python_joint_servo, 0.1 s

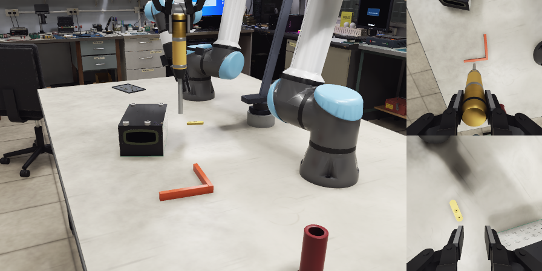R joints 25 -16 136 120 70 61, 260 -88 147, -15 29 -94, 61 78 15, 30. L joints -8 -15 95 80 90 -112, 449 340 401, 0 0 -100, -97 24 0, 30. Camera 755 1112 471, -40 -84 -36, -91 42 1
right.servo_j([0.436, -0.275, 2.375, 2.094, 1.224, 1.071])
right.gripper.move(0.030)
left.servo_j([-0.143, -0.267, 1.662, 1.394, 1.569, -1.955])
left.gripper.move(0.030)

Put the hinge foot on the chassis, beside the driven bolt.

right.servo_j([0.585, -0.225, 2.402, 2.184, 1.378, 1.060])
left.servo_j([-0.143, -0.265, 1.660, 1.394, 1.569, -1.954])
left.gripper.move(0.000)
